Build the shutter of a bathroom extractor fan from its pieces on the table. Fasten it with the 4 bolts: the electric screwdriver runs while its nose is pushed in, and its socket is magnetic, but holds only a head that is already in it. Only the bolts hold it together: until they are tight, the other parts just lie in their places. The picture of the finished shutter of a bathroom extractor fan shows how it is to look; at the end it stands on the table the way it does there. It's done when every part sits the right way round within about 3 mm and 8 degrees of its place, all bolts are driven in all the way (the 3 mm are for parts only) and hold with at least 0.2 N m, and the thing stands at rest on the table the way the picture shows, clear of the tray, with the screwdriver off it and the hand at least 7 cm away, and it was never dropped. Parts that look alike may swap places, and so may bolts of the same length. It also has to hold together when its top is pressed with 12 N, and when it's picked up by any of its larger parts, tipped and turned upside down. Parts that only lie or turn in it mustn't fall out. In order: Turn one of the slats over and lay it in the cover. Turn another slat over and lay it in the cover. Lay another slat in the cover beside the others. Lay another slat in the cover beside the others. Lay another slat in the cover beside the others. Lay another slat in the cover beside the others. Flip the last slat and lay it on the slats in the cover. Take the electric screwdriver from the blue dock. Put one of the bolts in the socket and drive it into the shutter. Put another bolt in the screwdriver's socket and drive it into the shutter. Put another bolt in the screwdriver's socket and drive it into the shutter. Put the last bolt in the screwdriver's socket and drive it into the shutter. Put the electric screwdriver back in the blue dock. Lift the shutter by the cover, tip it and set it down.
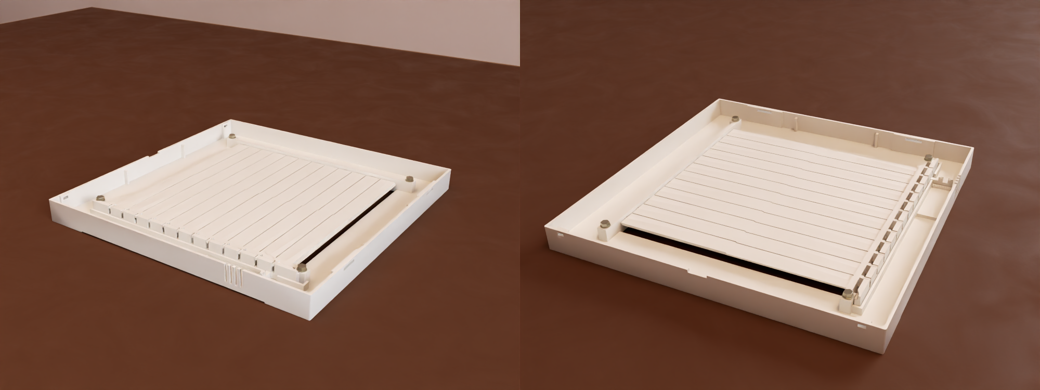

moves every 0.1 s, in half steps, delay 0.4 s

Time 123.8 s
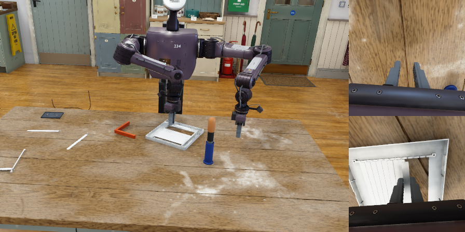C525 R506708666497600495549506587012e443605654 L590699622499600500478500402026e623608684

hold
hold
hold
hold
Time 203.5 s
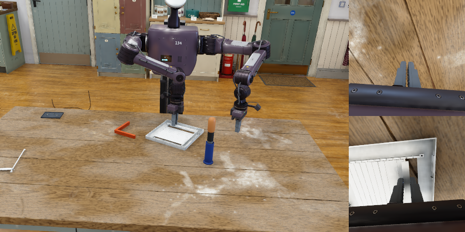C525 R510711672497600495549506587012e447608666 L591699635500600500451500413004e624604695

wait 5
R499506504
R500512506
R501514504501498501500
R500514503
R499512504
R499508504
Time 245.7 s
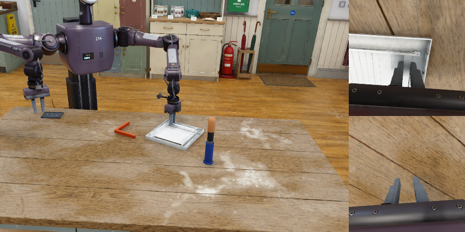C525 R340677629500600500418500442026e274595658 L507712678500600500550500586013e502611744

L500504503
hold
hold
L499500501
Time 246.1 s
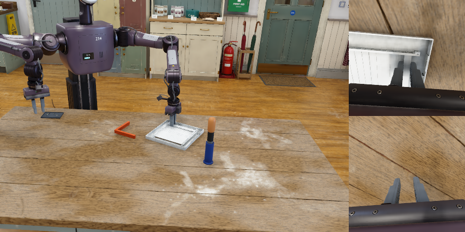C525 R340677629500600500418500442026e274595658 L507714678501600501549499587013e501612743

hold
hold
hold
hold
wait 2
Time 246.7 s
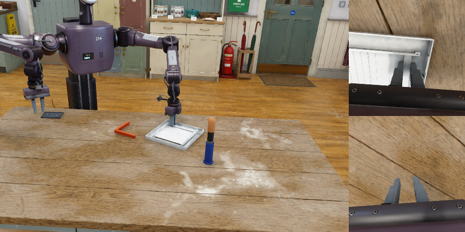C525 R340677629500600500418500442026e274595658 L507715678501600501549499587013e501612743

hold
L500498503500500500514
L500498503500500500509
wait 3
L500496500
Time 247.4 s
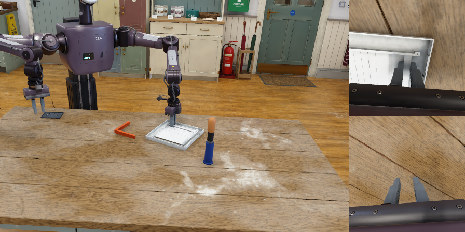C525 R340677629500600500418500442026e274595658 L507715678501600501549499587013e501612743

L500492500500500500485
L499490501
L497494500499500501500
L496498496e497494491
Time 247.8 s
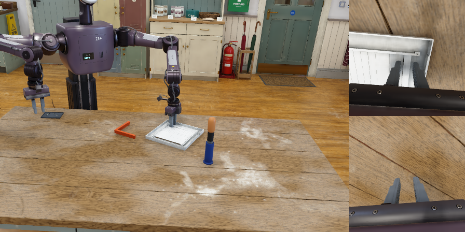C525 R340677629500600500418500442026e274595658 L508715678501600501549499587022e501612743

Re503506494 L494500494
L500498503e500506500
Re501506496
hold
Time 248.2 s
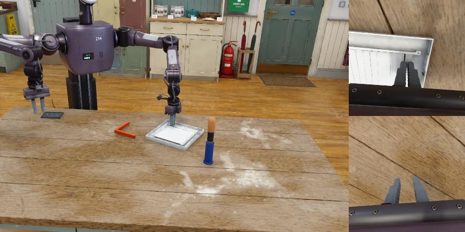C525 R340677629500600500418500442026e274595658 L507714677500600501549499587004e501612743

hold
hold
hold
hold
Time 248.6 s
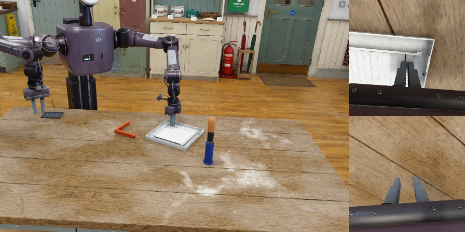C525 R340677629500600500418500442026e274596658 L507714677500600501548499587004e501611743

L496502499
L494506494
L496506496
L499506499
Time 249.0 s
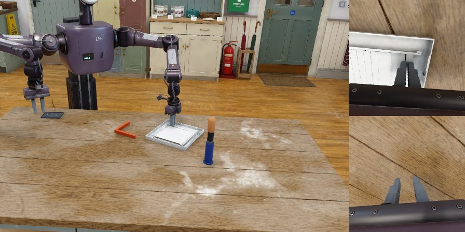C525 R340677629500600500418500442026e274595658 L507714677500600501549499587004e501611743

L501506499
L504506499
L506506497
L507506499
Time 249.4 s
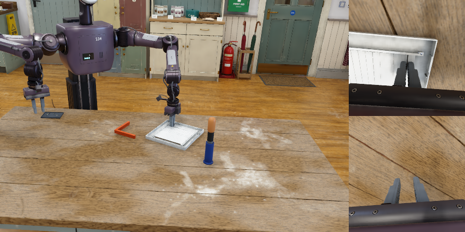C525 R340677629500600500418500442026e274595658 L506714676500600501549499587004e501611741

L506500500
L503496500
L501490501
L501486501
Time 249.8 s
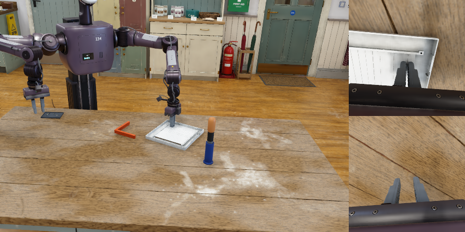C525 R340677629500600500418500442026e274595658 L507715676500600501549499587004e500612740

hold
L499496501
hold
hold
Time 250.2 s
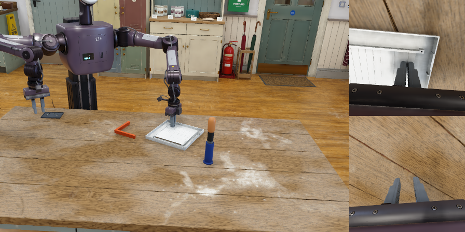C525 R340677629500600500418500442026e274595658 L508714675500600501549499587004e501612740

L500498503
hold
hold
hold
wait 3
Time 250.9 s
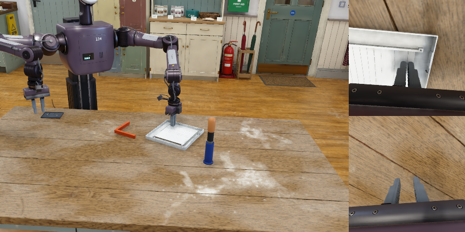C525 R340677629500600500418500442026e274595658 L508713675500600501549499587004e501611741

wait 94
R500496503 L499496501
R500490503e501498496 L499490501
R499480501e501486496 L500480503
R497470503e500476494 L500470503
R499462504e501468493 L500462503
R499454504e501460493 L500454503e499460499
R500446503e503454494 L499446501e499454499
R499438501e503446494 L499440501e499444496
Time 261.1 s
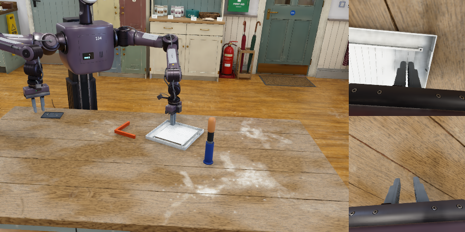C525 R340675629499600500418500442026e274593658 L508711675500600501549499587004e501609741

R499434501e501442493 L500434503e499436496
R499432504e500440492 L500430503e499432496
R497428503e499436490 L500428503e499430496
R497428503e499434487 L500428503e497430494
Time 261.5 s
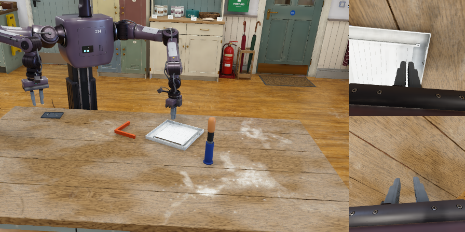C525 R340664629499600500418500442026e274582658 L508701675500600501549499587004e501599741

R499430504e496434484 L499430501e497432494
R499432504e496436482 L499432501e497434494
R497436503e493438479 L500436503e499438493
R497442503e493442476 L500442503e499444493
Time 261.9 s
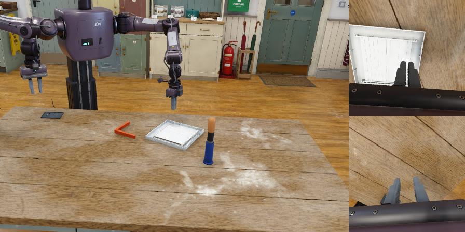C525 R340649629499600500418499442026e275567660 L508685675500600501549499587004e501584742

R497450503e492446474 L499450501e499452493
R497458503e490454473 L499458501e500460494
R497466503e490462473 L500466503e500470494
R496476504e492472474 L500476503
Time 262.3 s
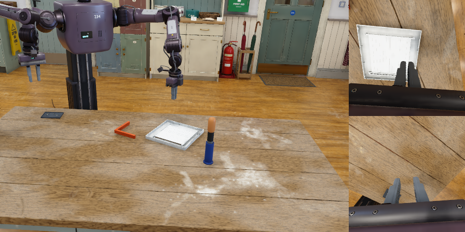C525 R340634629499600500418499443026e276553661 L508670675500600501549499587004e501569742

R497486506e490484476 L500488503
R499494504e493496479 Le499502496
Re496502482
Le499506499
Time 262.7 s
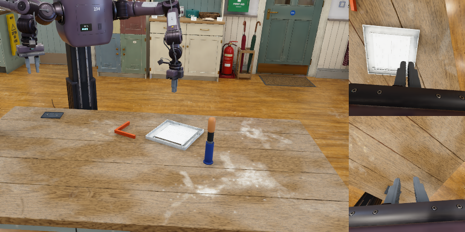C525 R340625629499600500418499442026e275543661 L508661675500600501549499587004e501559742

Re500508492
Le499506499
hold
hold
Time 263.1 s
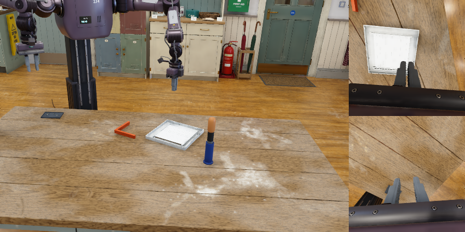C525 R340623629500600500418500442026e274541659 L508659675500600501548499587004e501557741

hold
hold
B500501499
B502505494
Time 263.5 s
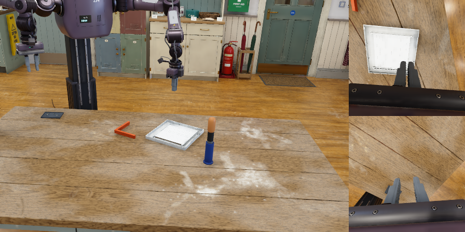C525 R340623629500600500418500442026e274541659 L508660675500600501549499587004e501558741

B506514484
B511523473
L507502504499500501500 B516532464
B520540456
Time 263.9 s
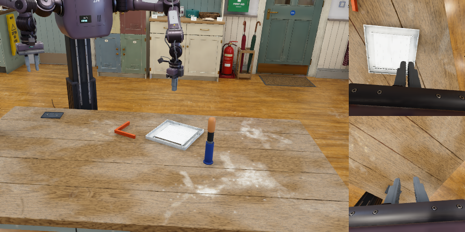C525 R340623629500600500418500443026e274541659 L508659675500600501549499587004e501558741

R506498503 L504500501 B523546448
B525551441
B528555436
B530557433
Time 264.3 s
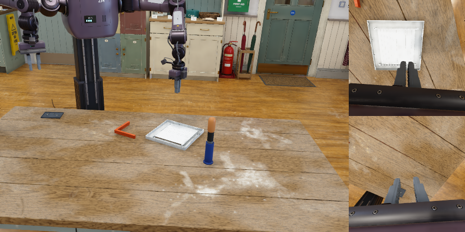C525 R341623635500600500413500450026e278542668 L513659665500600500557500582004e511558733

B530558432
B530558432
B530556434
B528553437
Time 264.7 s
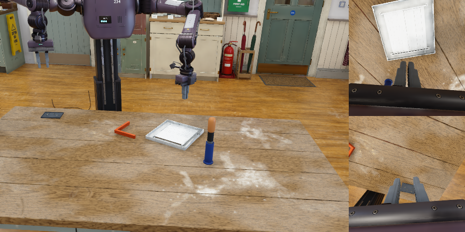C525 R348623645500600500405500468026e291542689 L522659642500600500571500570004e531558712

B525549443
B522545449
B518538456
B514530465
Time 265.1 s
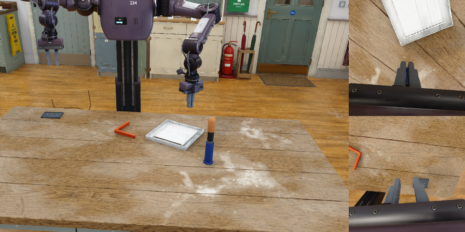C525 R357623655499600500401499488026e310541710 L526659616500600500584500554004e550558681

B510521475
B506512486
hold
hold
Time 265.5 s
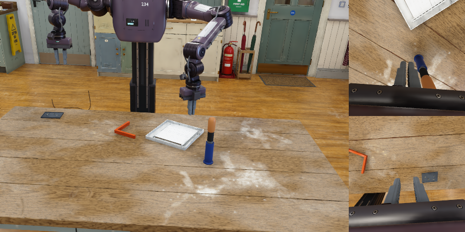C525 R365623661499600500400499503026e328541723 L526660597500600501591500541004e560558656

hold
hold
hold
hold
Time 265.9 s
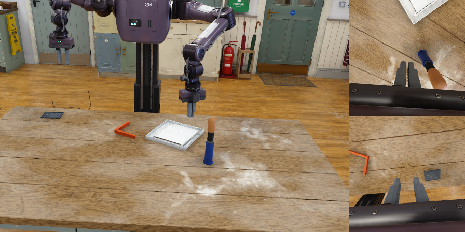C525 R366623662500600500400499507026e334541727 L525659592500600501593500537004e562558648

hold
hold
hold
hold
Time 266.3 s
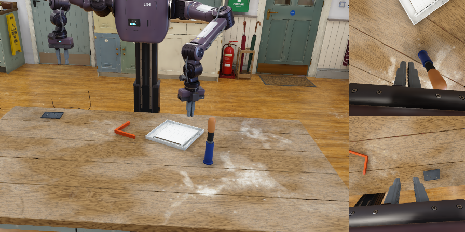C525 R365623662500600500400500507026e333541727 L525659592500600500593500537004e562558648

hold
hold
hold
hold
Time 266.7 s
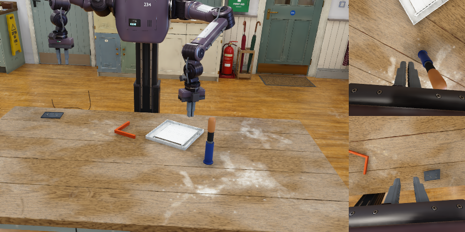C525 R366623662500600500400500507026e333541726 L525659592500600500593500537004e562558648

hold
L504496507500516500500
L513494513500542500500
L520490517500562500500
L522488520499572501500
L522490520500576500500e513478510
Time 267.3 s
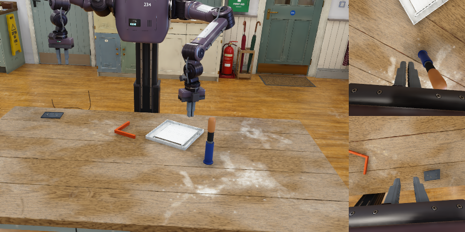C525 R366623662500600500400500507026e333541726 L525659592500600500593500537004e562558648

L524490519500576500500
L522488517500576500500
L521488519500576500500
L522490517500576500506
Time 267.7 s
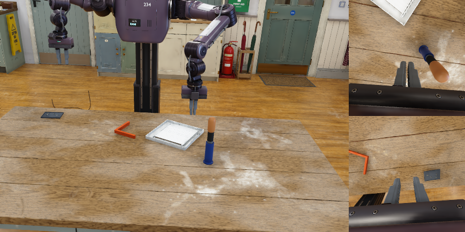C525 R365623662500600500400500507026e333541726 L529658595500600500600500495004e565555651

L521490513500576500500
L520488509500576500500
L518488504500576500500e506498506
L518490502500576500508
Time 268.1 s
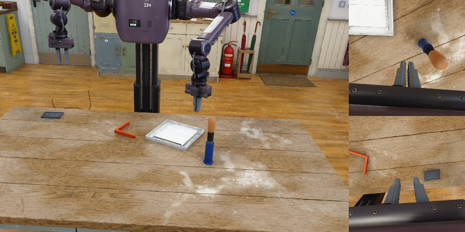C525 R365623662500600500400500507026e333542727 L533655599500600500580500440004e569551654

L518492499500574500500
L516490493500576500507e497498497
L514488489500576500500e499506496
L514488489500576500508
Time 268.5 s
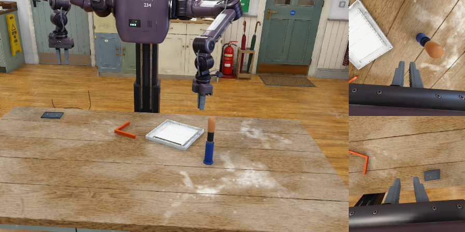C525 R366623662500600500400500507026e333542727 L538653600500600500533501406010e571549657

L514490486499576499500
L513490482499576499510
L510488479500576500500e489504489
L510490479500576500509
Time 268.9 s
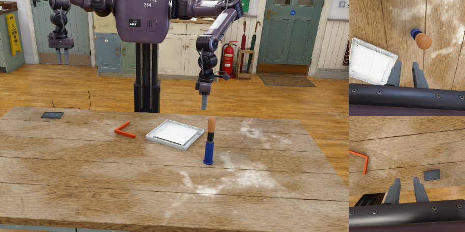C525 R366623662500600500400500507026e333541726 L541651599500600501476501403022e572549657

L513490479500576500500
L513488476500576500513e482498484
L512492477500576500500e485508487
L509508483500564500500
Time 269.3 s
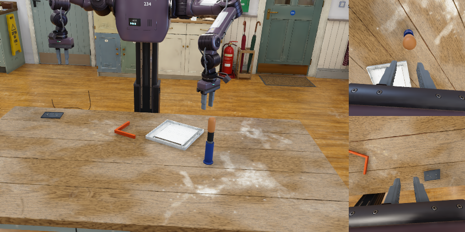C525 R366623662500600500400500507026e333541726 L544649594500600501426501433040e570547656

L506528489499542501500
L503532494499524501500
hold
hold
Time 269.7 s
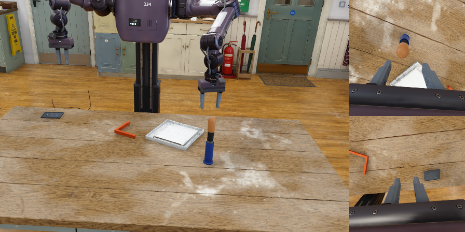C525 R366623662500600500400500507026e333541726 L546647589501600501401501486063e567548653

hold
hold
hold
hold
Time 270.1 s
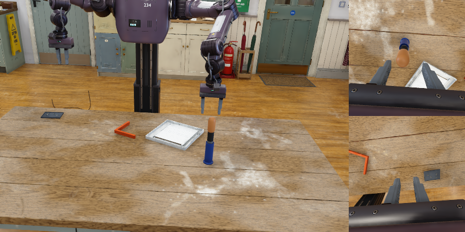C525 R366623662500600500400500507026e333542727 L547653587500600501400500507063e565550651

hold
hold
hold
hold
hold
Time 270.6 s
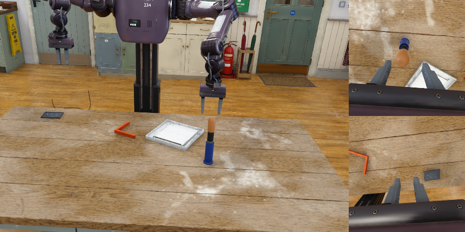C525 R366623662500600500400500507026e333542727 L547652587500600500400500507063e566550652

L503504503
L507518504e499522496
L511534509
L514542511
L511542509
L507540504499500499500
L503540503
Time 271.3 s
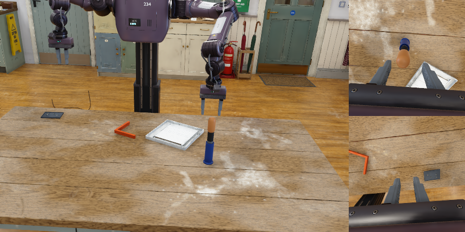C525 R365623662500600500400500507026e333541726 L548655587500600500400500507063e566551652

L500540503
L499540501
L501538501
L500532503
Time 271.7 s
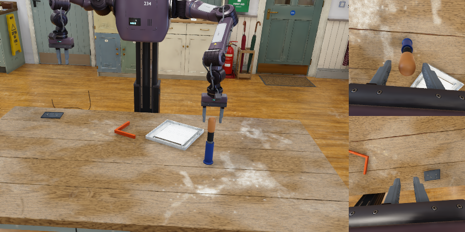C525 R366623662500600500400500507026e333540726 L550665588501600500400501507063e565556651

L500516503
L501502501
hold
L500498503500500500460
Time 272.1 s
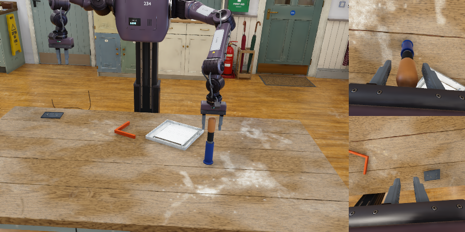C525 R366623662500600500400500507026e333540726 L550674588501600500400501507063e563562649

L500498503500500500460
L500500503500500500460
hold
L500498503500500500460
L500498503500500500460
L501498504500500500490
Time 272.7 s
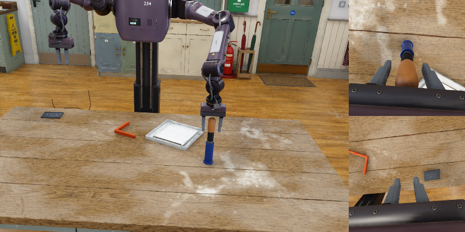C525 R366623662500600500400500507026e333540726 L550675588501600500400501507063e562563649

L501498504500500500490
L501498504500500500490
hold
hold
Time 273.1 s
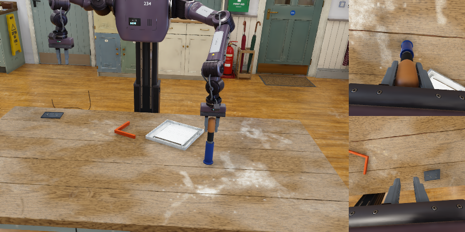C525 R366623662500600500400500507026e333540726 L550676588501600500400501507035e562563649

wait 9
L501476501
L501444501
L500418500
L497410503
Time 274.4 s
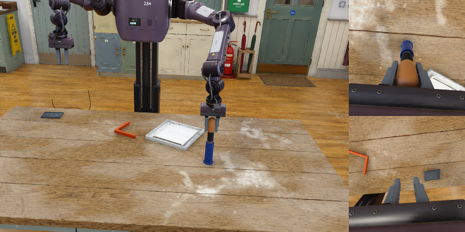C525 R366623662500600500400500507026e333540726 L550676588500600500400500507035e562563649

L500410503
L500412503
L499420501
L499434501
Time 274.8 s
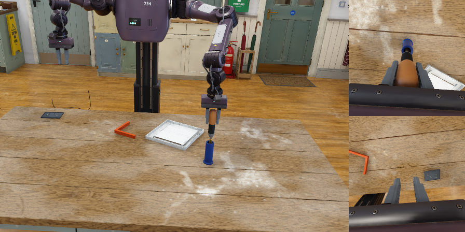C525 R366623662500600500400500507026e333540726 L550663588501600500400501507035e565558651

L500458503
hold
L500496503
hold
